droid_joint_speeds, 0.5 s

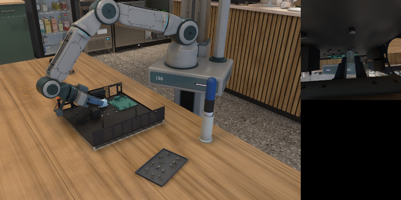R joints 40 69 14 71 -12 101 6, 419 -239 806, -75 42 -51, -49 -87 0, 17. Torso joints 505. Base. Camera 1267 364 1304, -83 -36 -43, -40 92 0

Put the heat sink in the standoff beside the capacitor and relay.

[0.00, 0.01, 0.00, -0.01, 0.00, 0.02, 0.00, 0.71, 0.000, 0.000, 0.000, 0.000]
